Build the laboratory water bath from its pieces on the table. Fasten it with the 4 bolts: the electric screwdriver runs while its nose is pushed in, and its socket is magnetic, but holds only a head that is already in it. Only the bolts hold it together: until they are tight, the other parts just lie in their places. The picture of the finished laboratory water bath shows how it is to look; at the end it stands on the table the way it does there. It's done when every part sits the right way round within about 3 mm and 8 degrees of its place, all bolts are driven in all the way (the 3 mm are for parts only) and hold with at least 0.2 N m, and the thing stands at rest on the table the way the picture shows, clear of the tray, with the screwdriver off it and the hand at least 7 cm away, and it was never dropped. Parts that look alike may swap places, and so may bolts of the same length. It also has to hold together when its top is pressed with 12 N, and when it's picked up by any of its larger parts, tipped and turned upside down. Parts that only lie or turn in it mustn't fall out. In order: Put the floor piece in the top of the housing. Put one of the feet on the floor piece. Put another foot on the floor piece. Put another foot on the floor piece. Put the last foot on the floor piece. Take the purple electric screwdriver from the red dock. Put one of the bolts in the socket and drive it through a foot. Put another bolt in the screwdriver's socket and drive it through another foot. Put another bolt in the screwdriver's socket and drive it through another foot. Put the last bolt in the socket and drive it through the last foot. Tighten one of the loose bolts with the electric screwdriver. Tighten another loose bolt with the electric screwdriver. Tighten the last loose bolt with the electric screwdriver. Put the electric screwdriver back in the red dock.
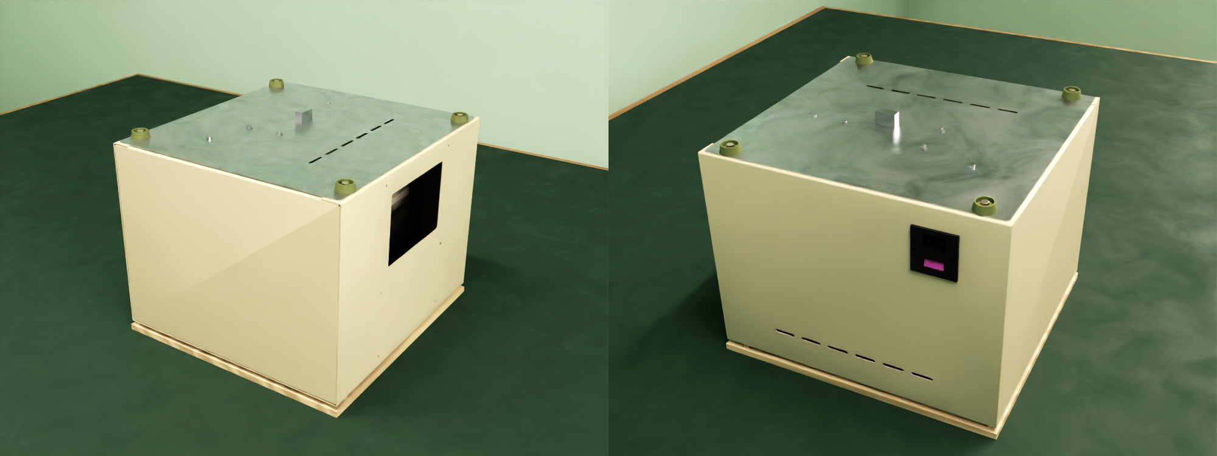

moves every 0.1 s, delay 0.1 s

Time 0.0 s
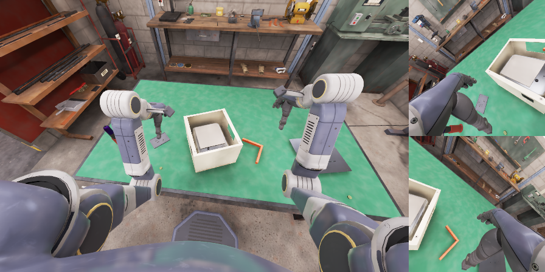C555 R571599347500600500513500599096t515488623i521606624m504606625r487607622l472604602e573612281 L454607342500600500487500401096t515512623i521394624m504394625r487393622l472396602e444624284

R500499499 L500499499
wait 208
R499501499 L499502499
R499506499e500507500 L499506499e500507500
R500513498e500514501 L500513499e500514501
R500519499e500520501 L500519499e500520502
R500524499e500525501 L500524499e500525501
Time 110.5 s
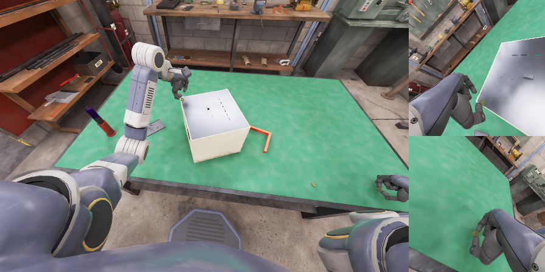C555 R685652287501600501512499599004t517532606i519558607m506544570r490541562l479540556e610605250 L474599377500600500462500408013t517473606i517433608m507456574r490460566l478461560e437604309

R498496500 L500497499
R497489501501499501500i500499499 L501491498498498498500
R492481505502498502500 L505486497495496496500
R485475511504497504500 L511485495492494493500
R476474518506496507500 L517486494491492490500
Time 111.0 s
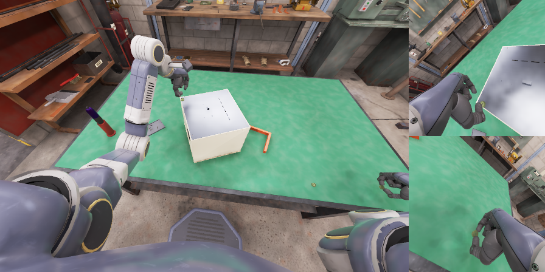C555 R683646289499600503511497599004t517532606i518559608m506544570r490541562l479540556e610605251 L477595377504600495466497406013t517473606i517433608m507456574r490460566l478461560e438602311

R471475522507495508500 L520489493490491489500
R468478524507494508500 L521492492489491489500
R467480525508494509500 L521493491488491488500
R466480526508494510500i500498500 L521494490488491488500t500501500i500499500
R465480526508494509500 L521495491489491488500
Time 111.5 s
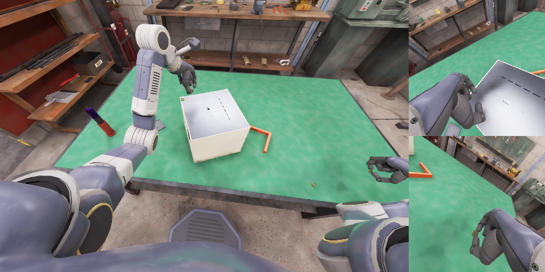C555 R666634303483597516502484599004t517533606i518559608m506544570r490541562l479540556e606607256 L489590372527593477480483404013t517473606i517433608m507456574r490460566l478461560e446598315

R465480525507494509500 L522495491489491488500
R466480525507495509500t500501499 L522496491489491488500
R466480525508495509500 L522496491489491489500
R465481526508494509500 L522497490489491489500
R465480526508494509500 L522497490489490488500
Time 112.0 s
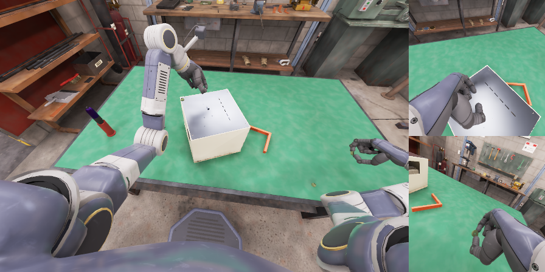C555 R647623318465590526495470595003t517533606i518559608m507544570r490541562l479540556e600610263 L503587367551579466491466407015t517474606i517433608m507456574r490460566l478461560e454598314

R466480525508494509500 L521496490489490488500
R466480524508494510500 L521495490489491488500i500499500
R464480523507494510500 L521496490489491488500
R462480521507494510500 L521497489489491488500
R461480517507494510500t500501500 L522497488490491487500
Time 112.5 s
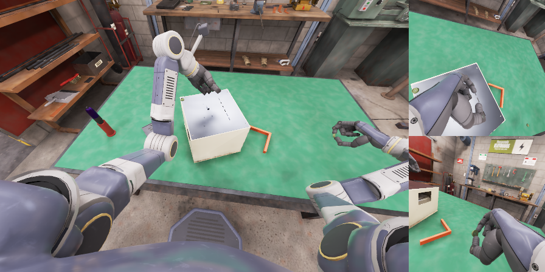C555 R627612332447578533491456589003t517533606i518559608m507544570r490541562l479540556e593612271 L516585362573557463497447415015t517474606i517432608m507456574r490460566l478461560e462601311

R460481514506494510500e484509501 L522497486491491487500t500501500
R457482511506494511500e485513494 L520497485491490487500
R455482508506494511500i500497499 L518498483491490486500
R455482505505494511500t500502499 L517499481492491486500
R456483503504494511500 L517499479494491486500
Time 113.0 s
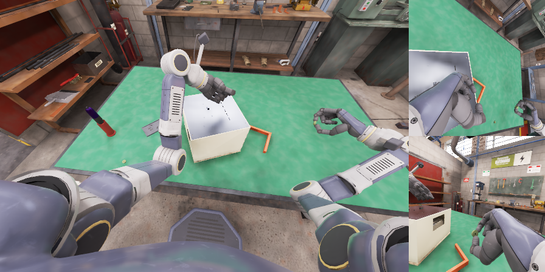C555 R603602336429562534491445583003t517533607i518558608m507544570r490541562l479540556e583618269 L528583352591530470497434425016t517475606i517432608m507456574r490460566l478461560e469609299

R457484502504494511500t500501499 L517499478495490485500
R456483503504494511500 L517499478496490486500
R455483504504494511500 L518499480497492488500
R455483504505495511500 L518500485498494490500
R456483504505495511500 L517500491499496494500
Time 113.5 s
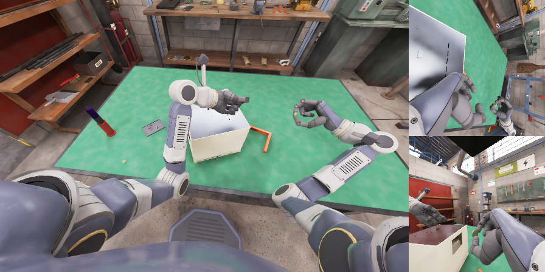C555 R579592341415544529494437578003t518533607i518557608m507544570r490541562l479540556e571623271 L539581344599504485492429430016t517475606i517432608m507456574r490460566l478461560e472620286

R456483504504494511500i500499500 L512500495500498497500
R455485504504494511500 L505500497
R457487503503495510500 L500499499
R463490502503496507500
R470492501502497505500 L499499499
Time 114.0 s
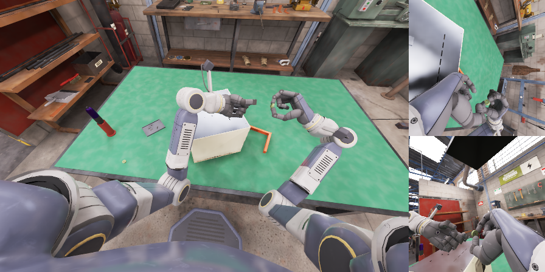C555 R555584343406524522500431573003t518533607i518558608m507544570r490541562l479540556e559627266 L544581342599500487491429430016t517475606i517432608m507456574r490460566l478461560e473622282

R479495501501499504500
R487498501501500502500
hold
hold
hold
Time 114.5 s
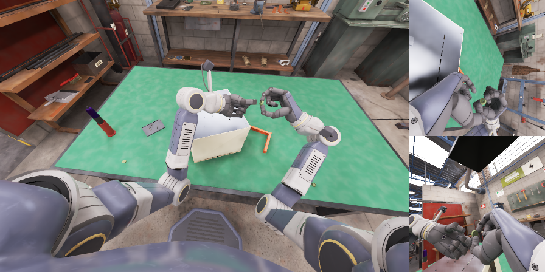C555 R548582344404520521501430571003t518533607i518558608m507544570r490541562l479540556e556629263 L544581342599500487491429430016t517475606i517432608m507456574r490460566l478461560e473622282

hold
hold
R499499499
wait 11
L503499498
L509499497
L511499496
L510499496
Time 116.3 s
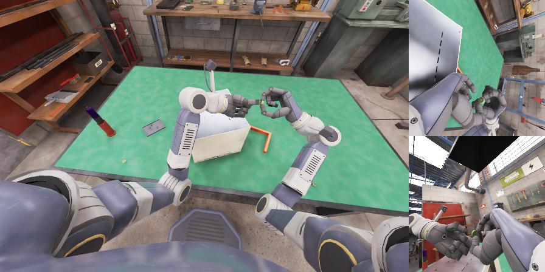C555 R548582344404520521501430571003t518533607i518558608m507544570r490541562l479540556e556629263 L547581342599500487491429430016t517475606i517432608m507456574r490460566l478461560e473622282

L508499497
L507499497
L505499497
hold
hold
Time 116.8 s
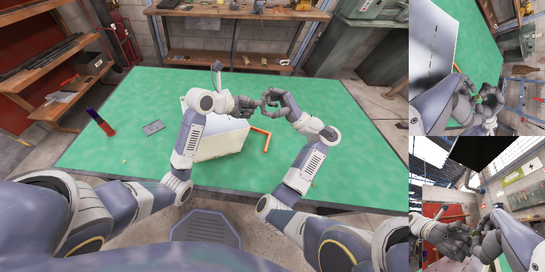C555 R548582344404520521501430571003t518533607i518558608m507544570r490541562l479540556e556629263 L551581341599500487491429430016t517475606i517432608m507456574r490460566l478461560e475621282

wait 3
Ri500498499 Lt500495500i500505500
hold
Li500505500
Lt500498500i501505500
Li501505500
Lt500498500i501505500
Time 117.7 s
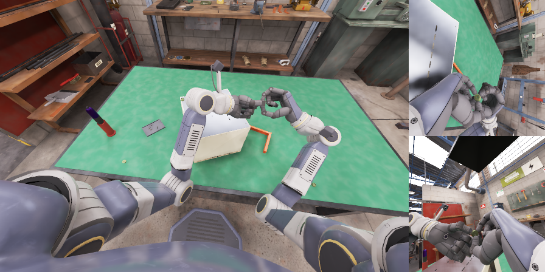C555 R548582344404520521501430571003t518533607i518557608m507544570r490541562l479540556e556629263 L551581341599500487491429430008t517470606i518438608m507456574r490460566l478461560e475621282

Lt500497500i500499500
Rt499502499 Lt500496500
Rt500502499 Lt500501500i500501500
Ri500498500 Lt500499498i500505498m500500498r500500498l501500498
Lm500500497r500500497l501500497
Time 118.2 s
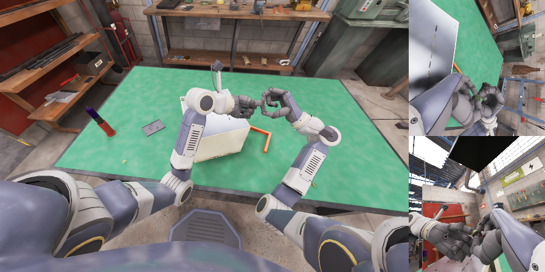C555 R548582344404520521501430571001t517534606i519557608m507544570r490541562l479540556e556629263 L551581341599500487491429430005t517467607i518439608m507456574r490460566l478461560e475621282

Lm500500497r500500497
Li501504499m500500497r500500497l500500497
Lm500500497r500500497
Ri501498499 Lm500500497l500500498
Lt500498499m500500497r500499498l500499498
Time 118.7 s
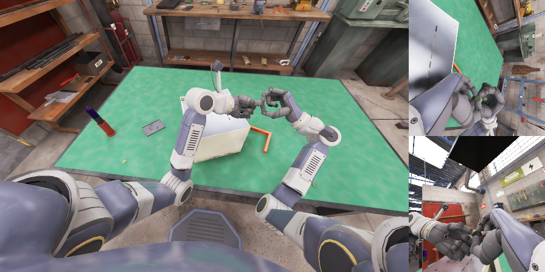C555 R548582344404520521501430571001t518534606i518556608m507544570r490541562l479540556e556629263 L551581341599500487491429430004t517468606i519441608m507456570r490460561l479461556e475621282

hold
hold
Lr500499499
hold
hold
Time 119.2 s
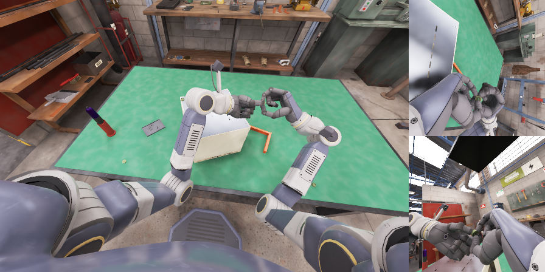C555 R548582344404520521501430571001t518534606i519556608m507544570r490541562l479540556e556629263 L551581341599500487491429430004t517468607i519441608m507456567r490459559l479460554e475621282

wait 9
Rt500502500
hold
hold
hold
Ri500498499
Lt501498498
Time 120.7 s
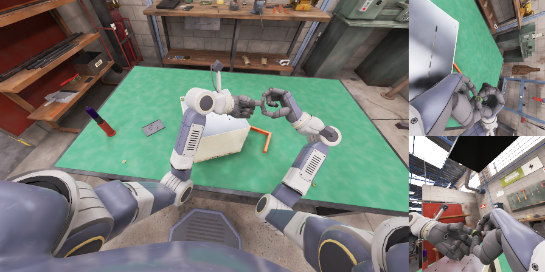C555 R548582344404520521501430571001t518534607i519556608m507544570r490541562l479540556e556629263 L551581341599500487491429430004t517468607i519441608m507456567r490459559l479460554e475621282

hold
hold
hold
Rt500502499
hold
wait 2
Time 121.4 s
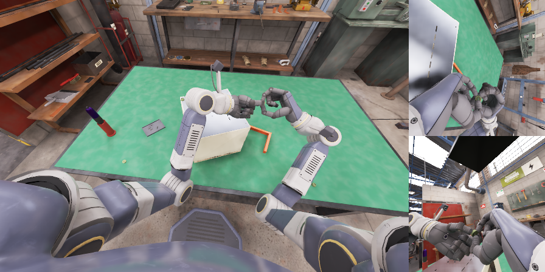C555 R548582344404520521501430571001t518534607i519556608m507544570r490541562l479540556e556629263 L551581341599500487491429430004t518468607i519441608m507456567r490459559l479460554e475621282

hold
hold
hold
hold
hold
Lt500498498
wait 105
Rt500501500i500499500 Li500503499
Rt500499500i500501500 Lt500499499r500500501
Rt500498500i500502500 Lm500500501l500500501
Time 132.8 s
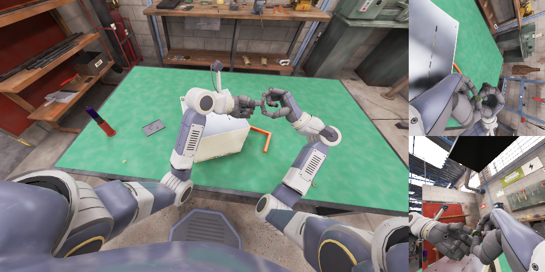C555 R548582344404520521501430571001t518534607i519556608m507544570r490541562l479540556e556629263 L551581341599500487491429430004t518468607i518441608m507456567r490459559l479460554e475621282

Rt500496502i500504500
Rt500497501 Lr500500501
Rt500498500 Lm500500501r500500501l501500501
Lt500500499r500500501
Rt500498499i499504500m500500501r500500501l500500501 Lm500500501r500500501
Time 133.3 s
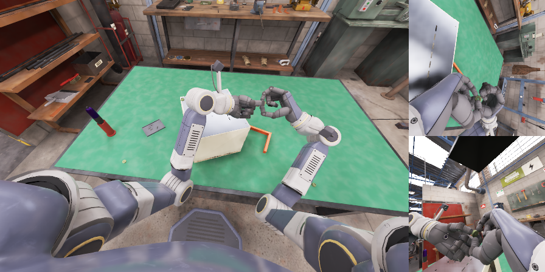C555 R548582344404520521501430571007t518530607i519560608m506544570r490541562l479540556e556629263 L551581341599500487491429430004t518468607i518441608m507456568r490459561l479460555e475621282

Rt499495499i498508499m500500503r500500502l500500502
Rm500500503 Lm500500501
Rm500500503r500500502l500500502 Ll500501501
Rr500500502
hold
hold
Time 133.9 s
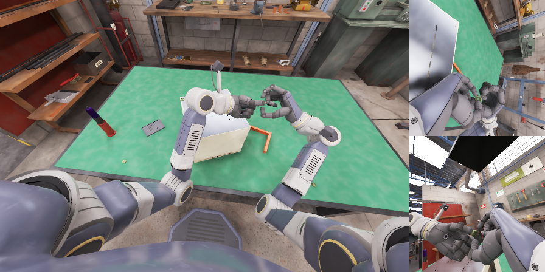C555 R548582344404520521501430571016t517525606i517568607m506544574r490541565l479540559e556629263 L551581341599500487491429430005t518468606i518441608m507457569r490459561l479461556e475621282

Rr500499501
Rl500499501
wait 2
R500499499
R503499498
R506499498
R510499498
R513499498
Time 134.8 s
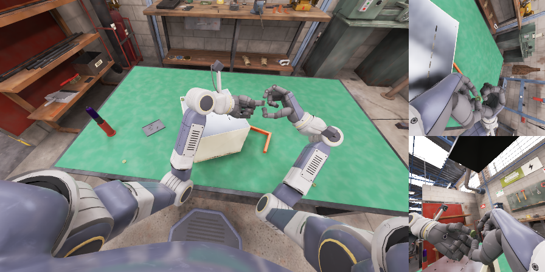C555 R550582344404520521501430571016t517525606i517568607m506544574r490540566l479539560e556629264 L551581341599500487491429430005t518468606i518441608m507457569r490459562l479461556e475621282

R515500497
R514501497
R508500498
hold
hold
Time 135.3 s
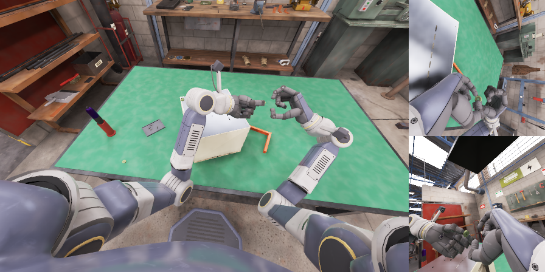C555 R556582343404520521501430571016t517525606i517568607m506544574r490540566l479539560e559627266 L551581341599500487491429430005t518468606i518441608m507457569r490459562l479461556e475621282

hold
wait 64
R504500498500500499500 L494498499500501501500
R512501498500500498500 L485497500501502503500
R522506497499501495500 L477496499502503507500
R531512497497502490500t500501500 L473495498504506511500
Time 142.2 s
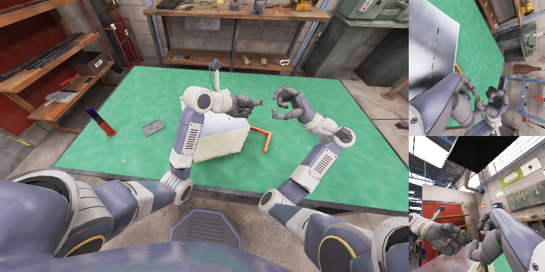C555 R559582343405521521500430571016t517525606i517568607m506544574r490540566l479539560e560627267 L548580341599502486492429430005t518468606i518441608m507457569r490459562l479461556e474621283

R537518497496502486500 L473493496505508514500
R539522497496502484500 L473492494505508516500
R538524495496502483500 L475492493505508517500
R536525493496502482500e528491501 L476491494505508517500
R534525491495502482500e529493493 L478491494506509516500e485480530
